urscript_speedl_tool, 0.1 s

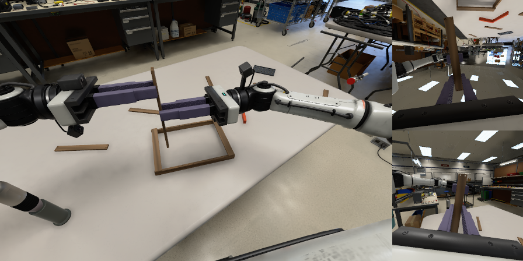R -77 257 293, -97 0 -23, -22 18 96, 24. L -98 197 299, 97 0 23, -22 18 96, 24. Base. Head -13 48. Camera 547, 0 74 67, 100 0 0

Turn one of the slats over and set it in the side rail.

speedl(in_tool([0.000, 0.000, 0.000, 0.00, 0.00, 0.00]), a=5) # right
rq_move(255) # right
speedl(in_tool([0.000, 0.000, 0.000, 0.00, 0.00, 0.00]), a=5) # left
rq_move(172) # left
set_base([0.000, 0.000, 0.00])
set_head([0.00, 0.00])
